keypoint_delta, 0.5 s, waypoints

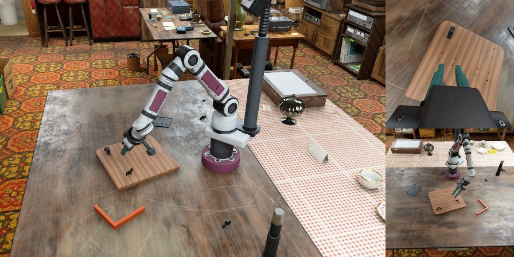R -244 819 1147, -37 79 49, 66 -15 74, 23. Camera 932, 2 52 85, 100 -3 0

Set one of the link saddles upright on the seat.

R546546475468493454456506464
